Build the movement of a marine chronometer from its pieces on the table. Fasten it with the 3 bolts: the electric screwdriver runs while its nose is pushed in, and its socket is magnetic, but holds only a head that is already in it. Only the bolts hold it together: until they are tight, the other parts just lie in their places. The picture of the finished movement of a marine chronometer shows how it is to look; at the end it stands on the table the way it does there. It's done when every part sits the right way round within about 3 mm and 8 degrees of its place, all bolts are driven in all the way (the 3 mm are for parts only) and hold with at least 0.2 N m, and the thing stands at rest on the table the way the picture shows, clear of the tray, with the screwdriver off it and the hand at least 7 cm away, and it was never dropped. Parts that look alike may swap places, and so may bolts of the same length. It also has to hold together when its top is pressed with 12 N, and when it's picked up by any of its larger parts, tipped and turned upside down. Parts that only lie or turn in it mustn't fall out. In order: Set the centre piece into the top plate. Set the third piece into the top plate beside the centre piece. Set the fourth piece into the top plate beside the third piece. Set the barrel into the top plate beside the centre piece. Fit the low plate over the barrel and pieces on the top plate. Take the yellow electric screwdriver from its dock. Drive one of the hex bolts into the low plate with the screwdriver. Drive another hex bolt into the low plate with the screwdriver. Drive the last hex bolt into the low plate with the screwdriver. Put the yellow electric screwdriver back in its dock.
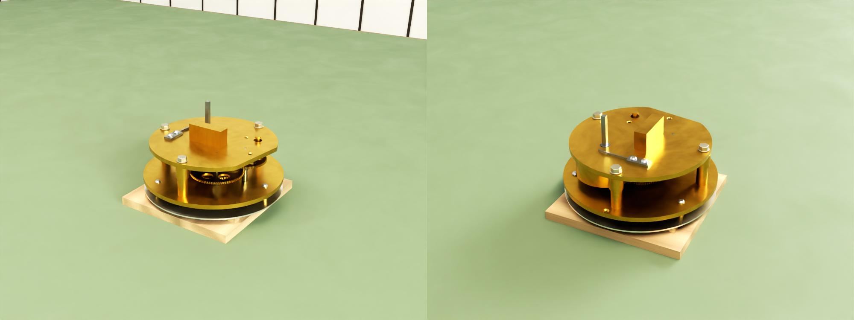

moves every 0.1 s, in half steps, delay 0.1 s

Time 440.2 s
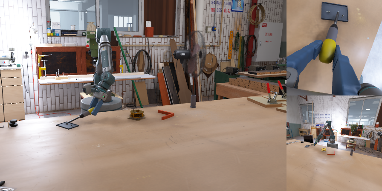C512 R418625667457583464436500577034e431502753

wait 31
R497496503497496500500
R491498508497492500500
R483500515499486502500
R474500520499478502500
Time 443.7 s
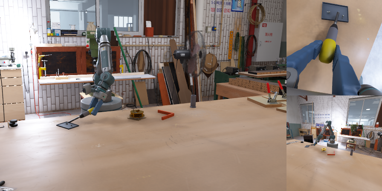C512 R417625668458583463434501575034e430501754

R469502523500474500500
R470502521500476500500
R478502515499480501500
R487502506
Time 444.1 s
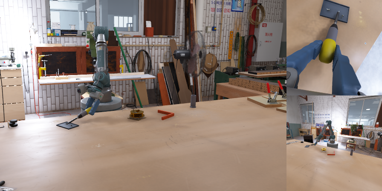C512 R411626672465583456422501562034e426498759

R492502499
R492500493500500500500
R491498492
R490496490
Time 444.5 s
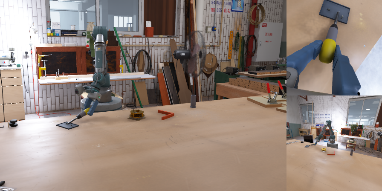C512 R409627671467583454419500559034e424499758

R492496489
R490496487
R492498489
R492498493
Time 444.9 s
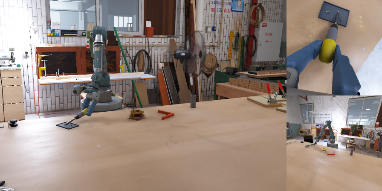C512 R407627668467583454419500559034e423499757

R495498496
hold
hold
hold
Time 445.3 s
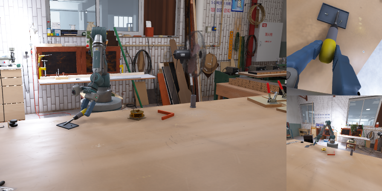C512 R405627667467583454419500559034e423500756

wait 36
R501496502
R502496503
R502492503
R502486503
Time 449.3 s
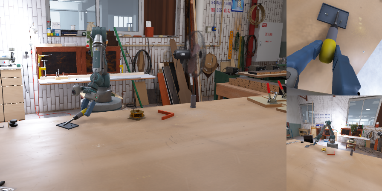C512 R406627667467583454419500559034e423500756

R502476503
R501468504
R501462504
R502460503
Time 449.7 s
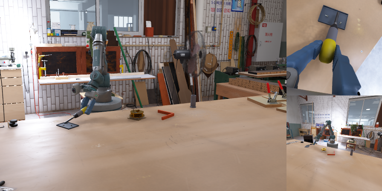C512 R406624667467583455419500559034e423498759

R502464503
R501470502
R500480500
hold
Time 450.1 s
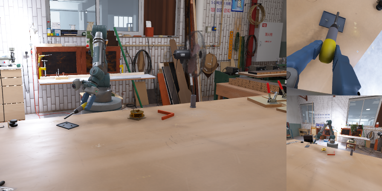C512 R406617668467583455419500559034e423496764

hold
R501494502
hold
hold
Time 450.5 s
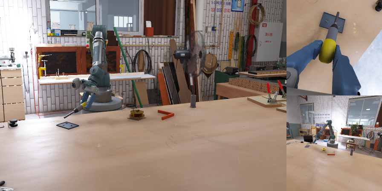C512 R406616667467583455419500559034e422496764

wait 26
R502496503
B500499500
R504496505 B500498500
R504496505 B501498500
R505494506 B501497500
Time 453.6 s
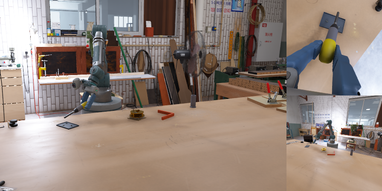C512 R406616667467583455419500559034e422496764

B501497500
R505496506 B500497500
R508496507 B501496500
R509496508 B501495500
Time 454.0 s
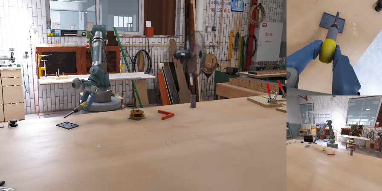C512 R406616667467583455419500559034e422496764

R508496507 B501495500
R509496508 B501495500
R512494509 B501495500
R512496509 B501494500
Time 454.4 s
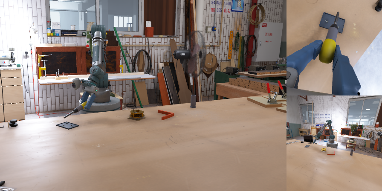C512 R406616667467583455419500559034e420495764

R510496510 B501493500
R510496510 B502493500
R513496511 B502493500
R516496511 B502492500
